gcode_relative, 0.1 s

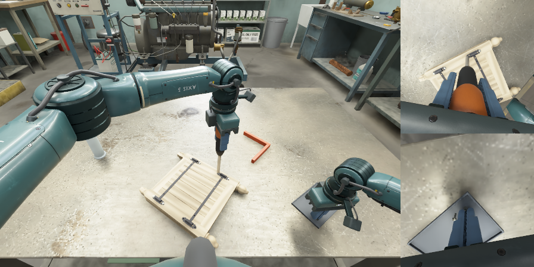R 379 -360 15, 0 0 -100, -8 100 0, 2. L 520 -62 193, 1 -2 -100, -97 -26 0, 37. Base. Head 0 41. Camera 114 0 578, 75 0 -66, 0 -100 0

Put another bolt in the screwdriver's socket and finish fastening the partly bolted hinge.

T1 G91 G1 X0.0 Y0.0 Z0.0 A0.0 B0.0 C0.0 S0.0
T2 G91 G1 X0.0 Y0.0 Z0.0 A0.0 B0.0 C0.0 S27.3
